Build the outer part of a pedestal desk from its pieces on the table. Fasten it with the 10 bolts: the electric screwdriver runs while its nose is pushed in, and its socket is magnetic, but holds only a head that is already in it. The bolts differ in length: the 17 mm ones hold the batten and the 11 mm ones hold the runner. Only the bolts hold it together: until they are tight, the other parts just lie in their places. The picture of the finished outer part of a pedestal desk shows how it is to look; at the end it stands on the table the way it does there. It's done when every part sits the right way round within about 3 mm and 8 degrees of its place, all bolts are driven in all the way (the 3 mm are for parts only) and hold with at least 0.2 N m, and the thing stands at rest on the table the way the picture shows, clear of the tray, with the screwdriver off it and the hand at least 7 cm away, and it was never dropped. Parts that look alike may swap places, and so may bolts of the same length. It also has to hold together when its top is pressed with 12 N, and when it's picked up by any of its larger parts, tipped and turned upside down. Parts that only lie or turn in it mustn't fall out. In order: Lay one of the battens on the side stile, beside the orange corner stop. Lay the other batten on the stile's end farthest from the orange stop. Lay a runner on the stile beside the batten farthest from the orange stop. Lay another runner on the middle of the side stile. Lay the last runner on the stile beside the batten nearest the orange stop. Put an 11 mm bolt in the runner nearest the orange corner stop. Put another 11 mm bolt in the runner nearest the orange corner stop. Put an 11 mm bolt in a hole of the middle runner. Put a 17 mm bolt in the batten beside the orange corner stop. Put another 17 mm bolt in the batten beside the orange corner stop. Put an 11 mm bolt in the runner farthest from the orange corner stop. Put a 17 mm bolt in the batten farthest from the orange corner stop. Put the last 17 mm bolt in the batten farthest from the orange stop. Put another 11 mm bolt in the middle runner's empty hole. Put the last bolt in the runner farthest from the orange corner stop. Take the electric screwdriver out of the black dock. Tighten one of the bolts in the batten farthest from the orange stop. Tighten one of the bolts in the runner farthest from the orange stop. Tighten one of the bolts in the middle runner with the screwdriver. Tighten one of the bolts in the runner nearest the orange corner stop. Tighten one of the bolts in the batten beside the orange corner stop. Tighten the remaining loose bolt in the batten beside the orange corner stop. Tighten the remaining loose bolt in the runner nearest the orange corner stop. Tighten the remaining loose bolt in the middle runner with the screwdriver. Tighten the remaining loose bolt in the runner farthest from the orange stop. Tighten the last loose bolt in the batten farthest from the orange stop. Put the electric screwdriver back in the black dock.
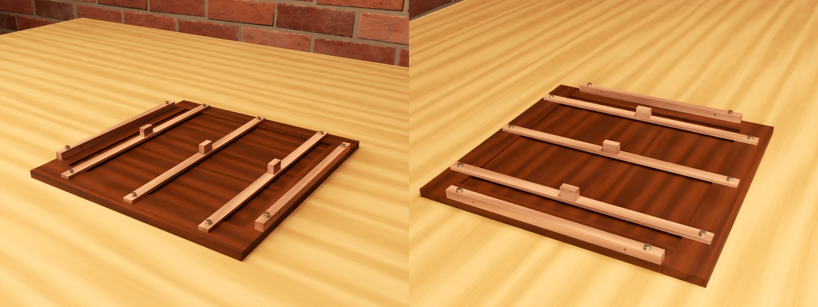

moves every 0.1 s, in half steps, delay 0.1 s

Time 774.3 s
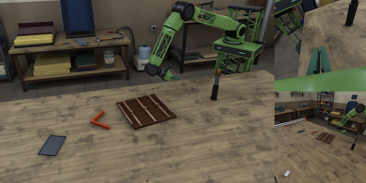C530 R579698639591540513514501401006e577578666

B495504497
hold
hold
hold
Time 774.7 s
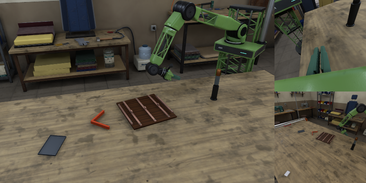C530 R581699640591540513514501401006e579578668

hold
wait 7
R499500498498500501500
R495500497491496502500
R489502494481490503500
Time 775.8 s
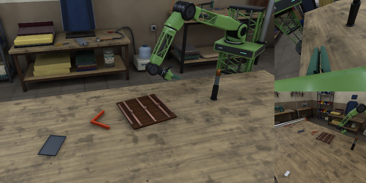C530 R580699640591540513514500401006e579578668

R478506487470482505500
R469506482457476509500
R463506479448470511500
R462506478445466511500
